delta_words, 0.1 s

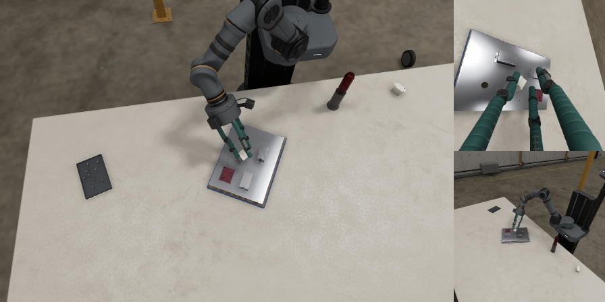R 43 900 390, 41 76 -51, 47 -65 -60, 44. Base. Camera 1002, -2 92 40, 100 2 0

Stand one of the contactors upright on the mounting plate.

R right 3 down 1 near 5 tipaway 11 tipleft 9
